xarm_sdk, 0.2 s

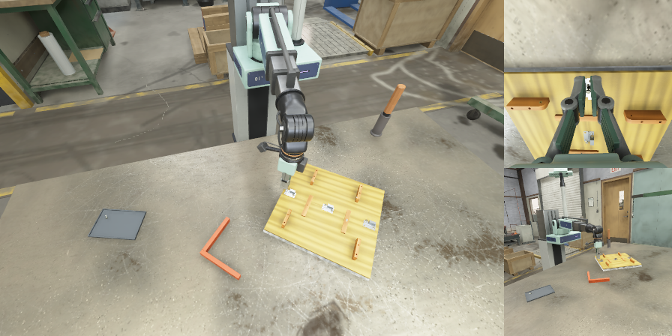R 634 -118 59, 3 -4 -100, -74 67 -4, 6. Base. Camera 1029 -334 670, -61 16 -77, 26 96 -1
arm.set_servo_cartesian([634.2, -117.7, 59.5, -177.4, -0.6, -131.9])
arm.set_gripper_position(54)
base.move(0.0, 0.0, 0.0)

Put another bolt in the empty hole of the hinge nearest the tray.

arm.set_servo_cartesian([635.1, -114.2, 49.5, -177.8, 0.0, -132.0])
arm.set_gripper_position(32)
